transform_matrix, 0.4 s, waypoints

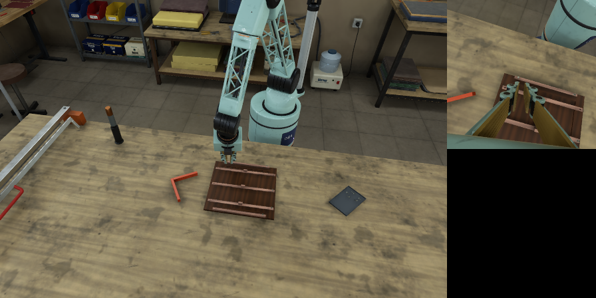R 156 -485 81, -23 23 -95, 65 76 2, 14. Base. Camera 909 -1123 1120, -55 45 -70, 63 78 0
matrix: -0.726 0.646 -0.235 0.156 0.606 0.763 0.226 -0.485 0.325 0.022 -0.945 0.081; gripper: 0.014
base: 0.000 0.000 0.000

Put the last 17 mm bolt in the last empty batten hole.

matrix: -0.726 0.646 -0.236 0.156 0.606 0.763 0.225 -0.484 0.326 0.020 -0.945 0.081
base: 0.033 0.029 0.010
